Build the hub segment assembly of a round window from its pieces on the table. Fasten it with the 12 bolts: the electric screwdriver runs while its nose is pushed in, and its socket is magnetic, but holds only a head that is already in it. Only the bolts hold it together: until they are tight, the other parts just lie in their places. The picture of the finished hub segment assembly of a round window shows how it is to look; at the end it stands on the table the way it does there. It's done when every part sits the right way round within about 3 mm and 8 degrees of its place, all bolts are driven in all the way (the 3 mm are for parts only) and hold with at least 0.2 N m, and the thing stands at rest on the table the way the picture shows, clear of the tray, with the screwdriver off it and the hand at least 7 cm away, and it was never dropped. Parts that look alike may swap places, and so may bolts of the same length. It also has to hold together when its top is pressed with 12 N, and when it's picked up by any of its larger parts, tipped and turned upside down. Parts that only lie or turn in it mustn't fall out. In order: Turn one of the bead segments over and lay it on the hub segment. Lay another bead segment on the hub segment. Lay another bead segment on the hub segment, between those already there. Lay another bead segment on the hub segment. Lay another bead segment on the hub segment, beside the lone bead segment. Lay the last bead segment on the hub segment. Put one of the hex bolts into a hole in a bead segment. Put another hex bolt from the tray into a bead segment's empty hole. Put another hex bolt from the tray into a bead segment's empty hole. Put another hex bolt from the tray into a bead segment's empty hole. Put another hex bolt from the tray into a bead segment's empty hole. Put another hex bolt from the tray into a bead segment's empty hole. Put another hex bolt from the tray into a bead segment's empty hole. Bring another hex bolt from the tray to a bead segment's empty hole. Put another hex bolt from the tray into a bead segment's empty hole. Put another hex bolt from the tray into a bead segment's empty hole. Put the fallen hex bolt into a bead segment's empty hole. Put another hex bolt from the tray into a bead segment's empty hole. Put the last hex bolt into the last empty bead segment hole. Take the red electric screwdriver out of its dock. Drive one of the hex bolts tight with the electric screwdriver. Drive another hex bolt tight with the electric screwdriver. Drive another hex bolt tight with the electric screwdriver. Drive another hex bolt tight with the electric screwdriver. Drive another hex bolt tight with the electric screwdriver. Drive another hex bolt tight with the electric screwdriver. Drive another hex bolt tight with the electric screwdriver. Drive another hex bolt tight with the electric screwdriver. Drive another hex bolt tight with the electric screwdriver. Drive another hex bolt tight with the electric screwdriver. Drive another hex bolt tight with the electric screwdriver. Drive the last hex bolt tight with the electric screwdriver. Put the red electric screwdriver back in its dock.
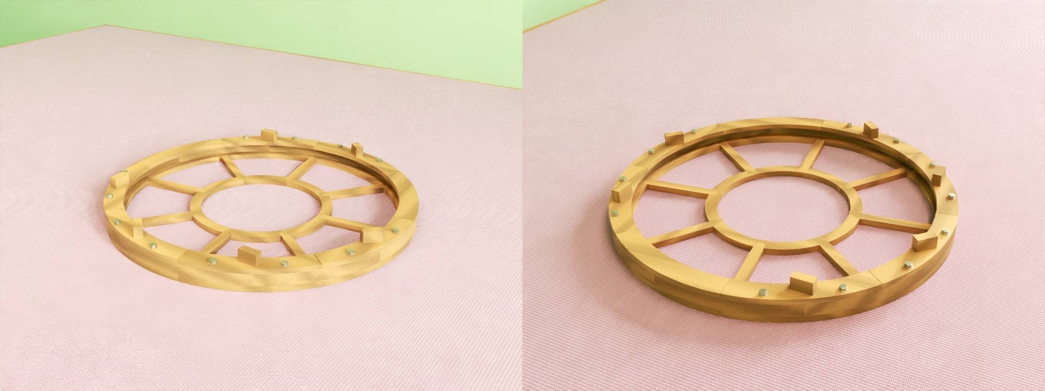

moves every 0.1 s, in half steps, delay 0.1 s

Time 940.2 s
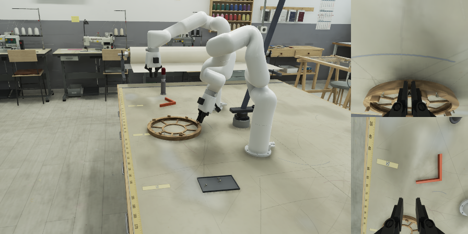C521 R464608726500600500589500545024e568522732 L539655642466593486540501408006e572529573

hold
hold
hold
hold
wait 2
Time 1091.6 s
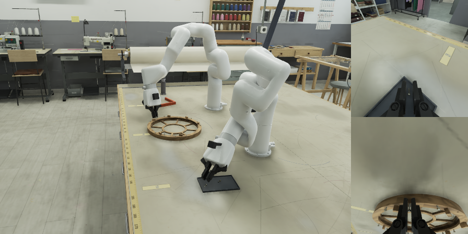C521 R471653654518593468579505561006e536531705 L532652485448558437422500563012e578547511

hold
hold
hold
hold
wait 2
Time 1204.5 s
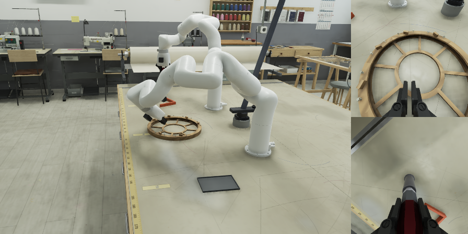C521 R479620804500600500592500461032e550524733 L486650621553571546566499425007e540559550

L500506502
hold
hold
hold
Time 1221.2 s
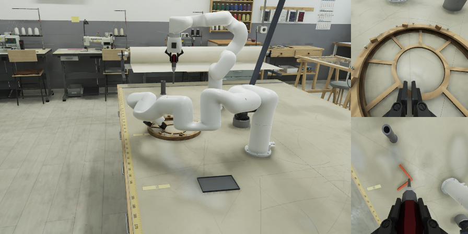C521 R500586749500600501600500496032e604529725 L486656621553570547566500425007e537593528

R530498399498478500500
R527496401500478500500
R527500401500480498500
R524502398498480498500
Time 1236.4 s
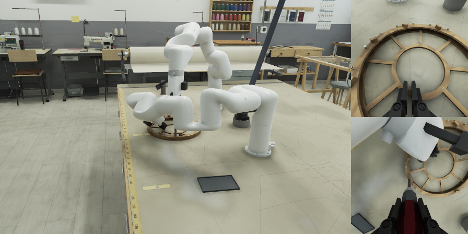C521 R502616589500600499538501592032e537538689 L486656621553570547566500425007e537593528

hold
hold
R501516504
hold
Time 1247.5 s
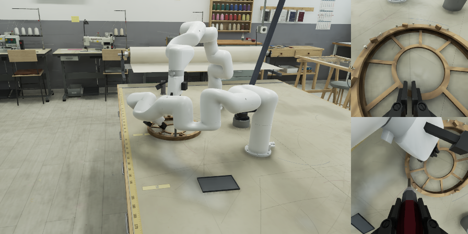C521 R502616589500600499538501592032e544536686 L486656621553570547566500425007e537593528

R540458503
R557476508
R555490509502500502500
R547498508
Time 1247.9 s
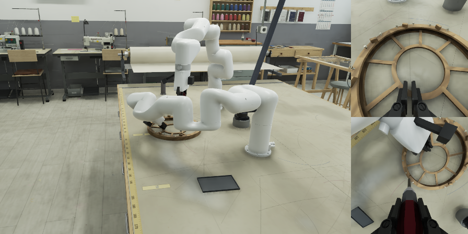C521 R510609590499600500538500592032e548533689 L486656621553570547566500425007e537593528

R540504505502500500500
R520506503
R508508501
R504504499
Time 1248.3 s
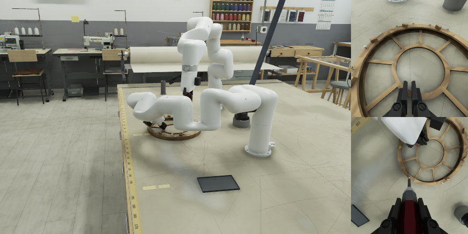C521 R517610591499600501538499592032e551531691 L486656621553570547566500425007e537593528

R502502498
hold
hold
hold
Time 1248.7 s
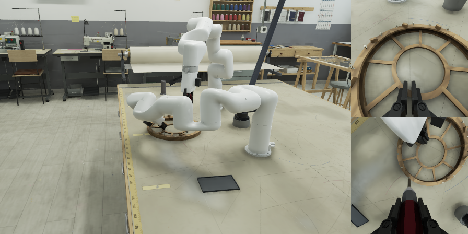C521 R518611591499600501538499592032e551531690 L486656621553570547566500425007e537593528

hold
hold
hold
hold
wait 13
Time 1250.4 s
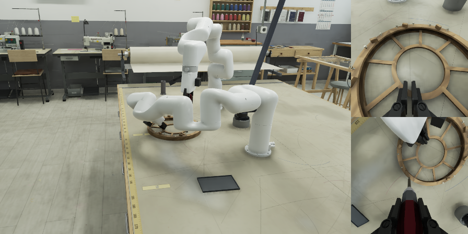C521 R518611591499600501538499592032e551531690 L486656621553570547566500425007e537593528

hold
hold
hold
hold
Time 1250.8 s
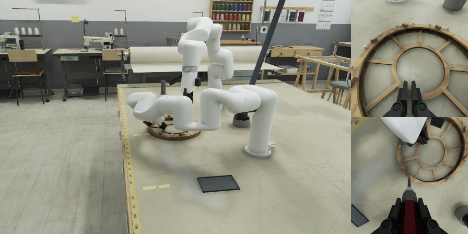C521 R518611591499600501538499592032e551531690 L486656621553570547566500425007e537593528

hold
hold
hold
hold
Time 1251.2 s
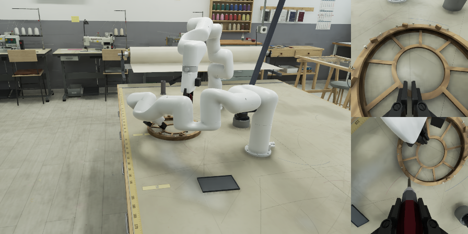C521 R518611591499600501538499592032e551531690 L486656621553570547566500425007e537593528

hold
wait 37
R498502502
R498508502
R496512503
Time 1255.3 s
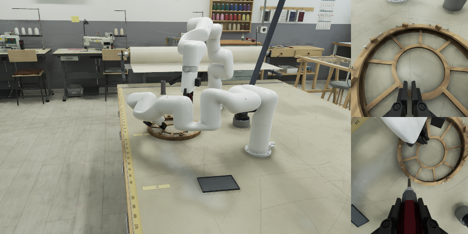C521 R518611591499600501538499592032e551531690 L486656621553570547566500425007e537593528

R498510502
R498508502
R500510500
R500512500
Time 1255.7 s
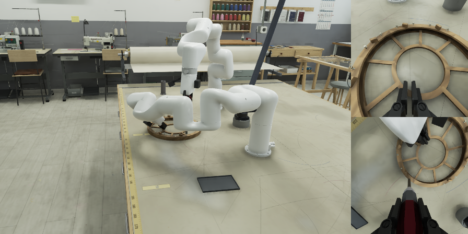C521 R517614591499600501538500592032e551531690 L486656621553570547566500425007e537593528

R500510500
R500514502
R501512504
R501512504
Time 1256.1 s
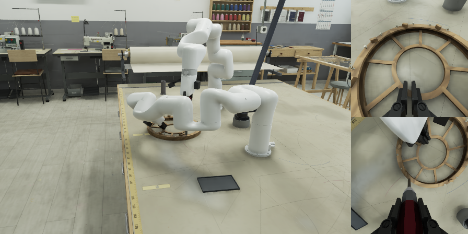C521 R517615591498600501538500592032e551531690 L486656621553570547566500425007e537593528

R501512504
R501514504
hold
R503514506
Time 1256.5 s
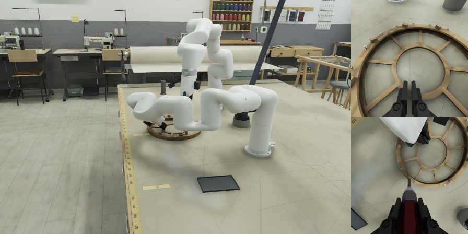C521 R517615592498600501538500592032e551531690 L486656621553570547566500425007e537593528

hold
hold
hold
R501514504
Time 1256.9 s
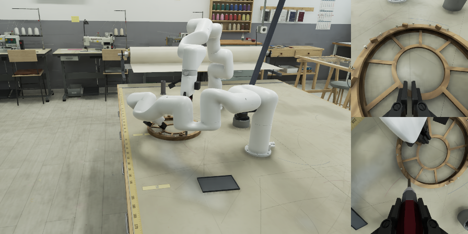C521 R517616592498600500538501592032e551531691 L486656621553570547566500425007e537593528

R501514504
R501514504
R501514504
hold
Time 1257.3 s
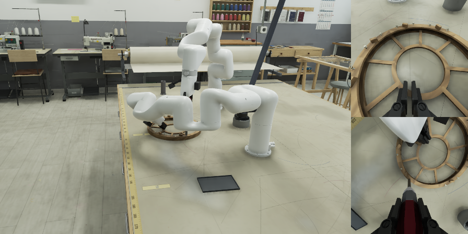C521 R517616592498600500538501592032e551531691 L486656621553570547566500425007e537593528

R501514504
R501514504
hold
R501514504
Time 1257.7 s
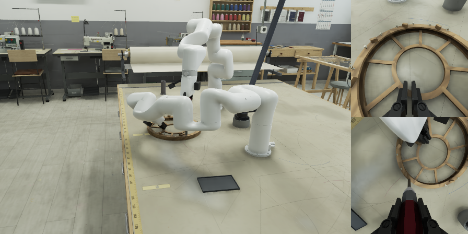C521 R517616592498600500538501592032e551531691 L486656621553570547566500425007e537593528

hold
R501516504
hold
hold
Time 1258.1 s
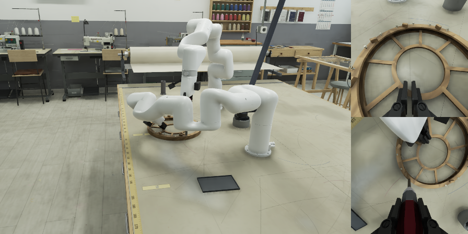C521 R517616592498600500538501592032e551531691 L486656621553570547566500425007e537593528

hold
hold
hold
hold
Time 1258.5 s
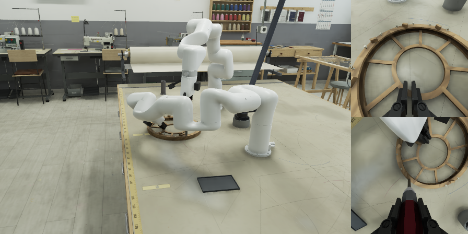C521 R517617592498600500538501592032e551531690 L486656621553570547566500425007e537593528

R501516504
hold
hold
hold
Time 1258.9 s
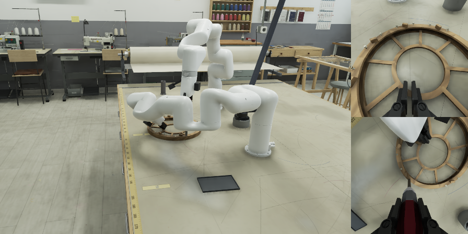C521 R517617592498600500538500592032e551531690 L486656621553570547566500425007e537593528

hold
hold
hold
hold
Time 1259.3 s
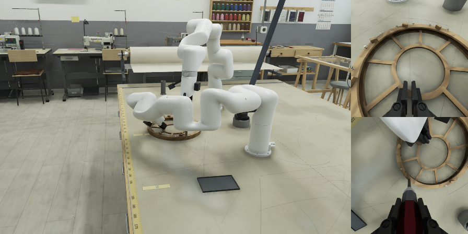C521 R517617592498600500538500592032e551531690 L486656621553570547566500425007e537593528

R501516504
hold
hold
hold
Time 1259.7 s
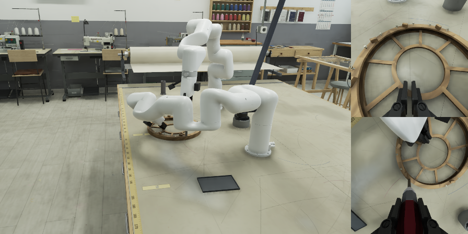C521 R517617592498600500538500592032e551531690 L486656621553570547566500425007e537593528

hold
hold
hold
hold
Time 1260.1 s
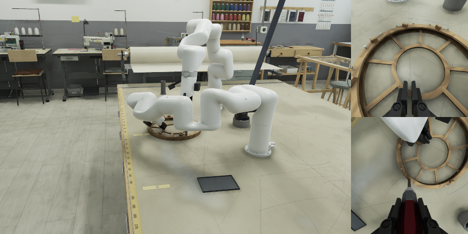C521 R517617592498600500537500593032e551531690 L486656621553570547566500425007e537593528

hold
Re507500495
hold
R503514504
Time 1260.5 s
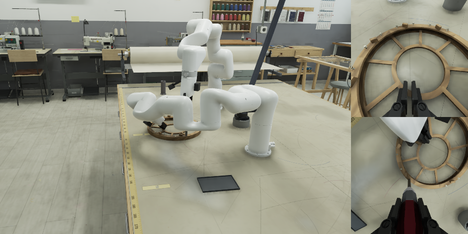C521 R517617592498600500538500592032e551531690 L486656621553570547566500425007e537593528

hold
hold
hold
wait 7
R502510502
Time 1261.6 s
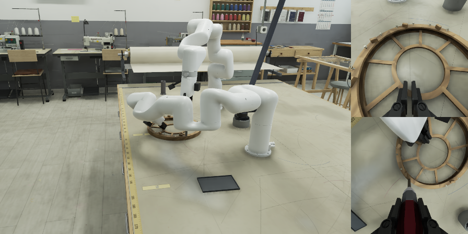C521 R517617592498600500538500592032e552531690 L486656621553570547566500425007e537593528

R502506502
R500500500
R500490500
R504478503
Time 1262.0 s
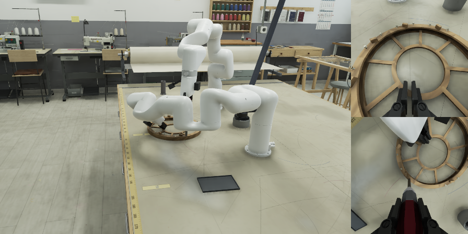C521 R517616591499600501538500592032e552531690 L486656621553570547566500425007e537593528

R510466513
R522462529
R532474547
R541484556
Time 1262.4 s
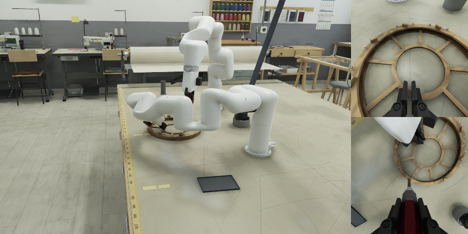C521 R520610596499600501538500592032e554529693 L486656621553570547566500425007e537593528

R539488556
R539490556
R537494557
R534498559
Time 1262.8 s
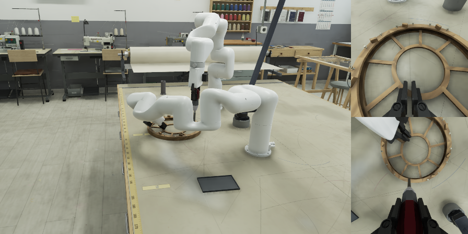C521 R529609608499600501538500592032e562524705 L486656621553570547566500425007e537593528

R532498559
R533500555
R532502551
R525506542
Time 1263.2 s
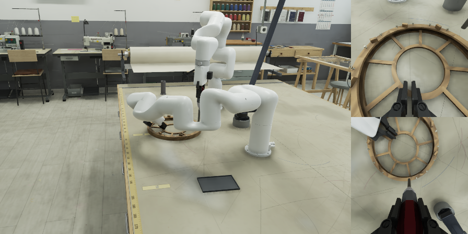C521 R536609620499600501538500592032e570521717 L486656621553570547566500425007e537593528

R518506529
R512506516
R507504509
R501502504
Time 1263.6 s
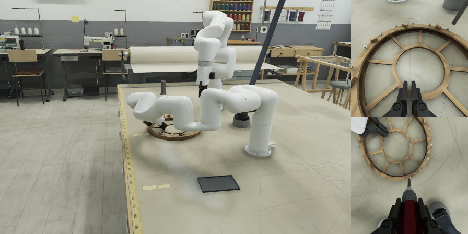C521 R539610626499600501538500592032e574521723 L486656621553570547566500425007e537593528

hold
R500500500
hold
hold
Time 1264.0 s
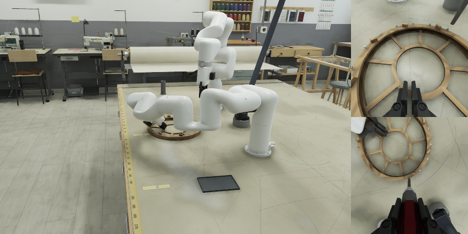C521 R540611626499600501538499592032e574521723 L486656621553570547566500425007e537593528

hold
hold
hold
hold
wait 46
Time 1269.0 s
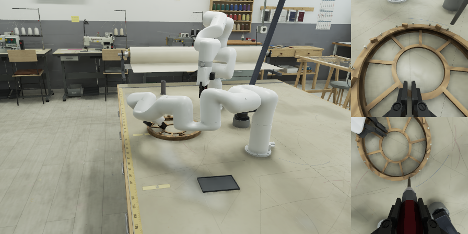C521 R540611626499600501538499592032e574521723 L486656621553570547566500425007e537593528

R498504500
R496508501
R494512503
R496510501
R498510502
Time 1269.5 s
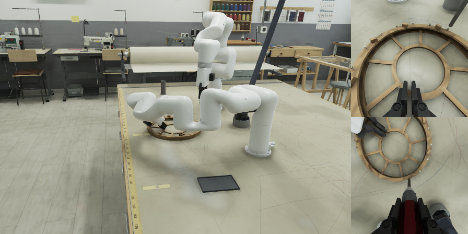C521 R539613626499600501538499592032e574521722 L486656621553570547566500425007e537593528

R500510502
R500510500
R500510500
R500512502
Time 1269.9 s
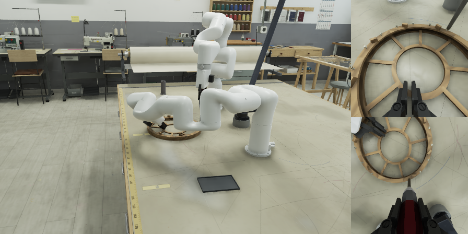C521 R538615627499600502538499592032e573521722 L486656621553570547566500425007e537593528

R501510504
hold
R501508504
R501508504
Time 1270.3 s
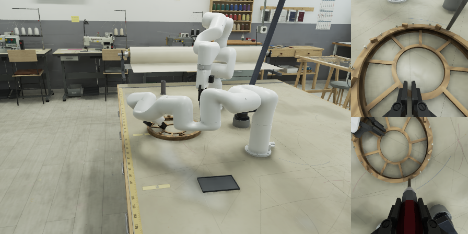C521 R539615627499600501538500592032e574521722 L486656621553570547566500425007e537593528

R501510504
R501510504
hold
R501510504
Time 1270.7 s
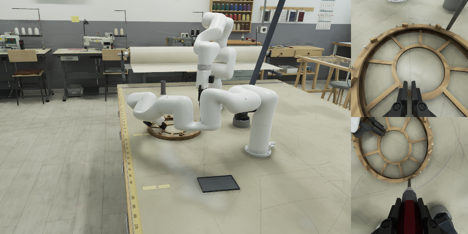C521 R539616627499600501538500592032e574521722 L486656621553570547566500425007e537593528

R501512504
hold
hold
hold
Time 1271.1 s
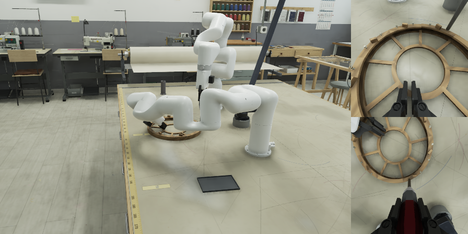C521 R539616627498600501538500592032e574521722 L486656621553570547566500425007e537593528

R501512506
hold
hold
R501512504
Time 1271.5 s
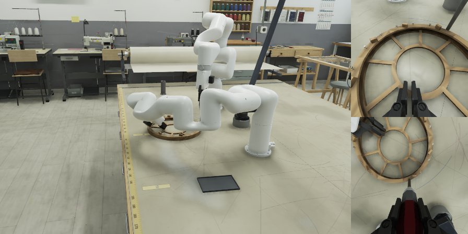C521 R539616627498600500538500592032e574521722 L486656621553570547566500425007e537593528

hold
hold
R501512504
hold
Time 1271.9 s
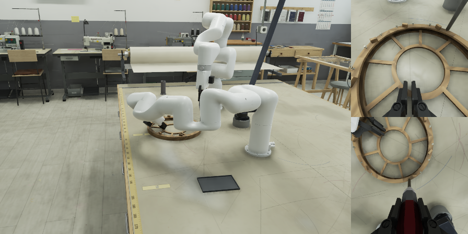C521 R539616627498600500538500592032e574521722 L486656621553570547566500425007e537593528

hold
hold
R501512506
hold
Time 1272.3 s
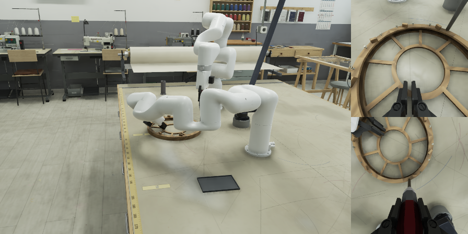C521 R539616627498600500538500592032e574521722 L486656621553570547566500425007e537593528

R501512504
R501512504
hold
hold
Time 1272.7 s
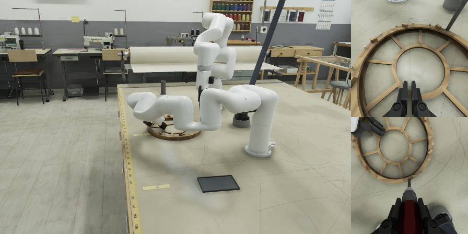C521 R539617627498600500538500592032e574521722 L486656621553570547566500425007e537593528

R501512504
hold
R501512504
hold
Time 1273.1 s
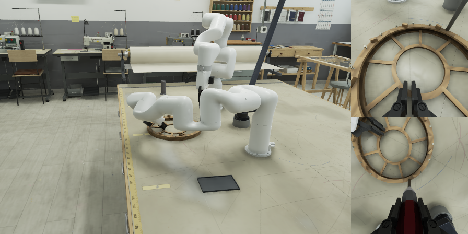C521 R539617627498600500538500592032e574521722 L486656621553570547566500425007e537593528

hold
R501512506
hold
R501512504
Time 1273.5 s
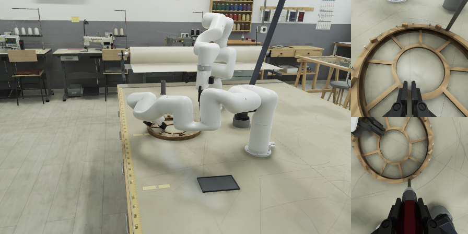C521 R539617627498600500538500592032e574521722 L486656621553570547566500425007e537593528

R501512504
hold
hold
hold
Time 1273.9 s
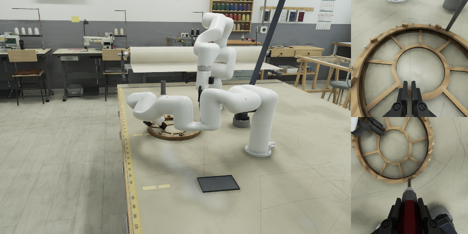C521 R539617627498600500538500592032e574521722 L486656621553570547566500425007e537593528

hold
hold
hold
Re524502487
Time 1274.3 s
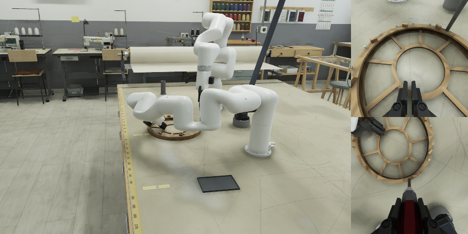C521 R539617627498600500538500592032e574521722 L486656621553570547566500425007e537593528

hold
hold
hold
hold
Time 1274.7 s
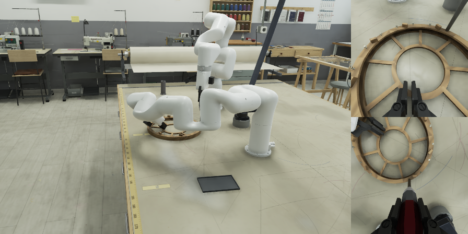C521 R539617627498600500538500592032e577521721 L486656621553570547566500425007e537593528

hold
hold
hold
hold
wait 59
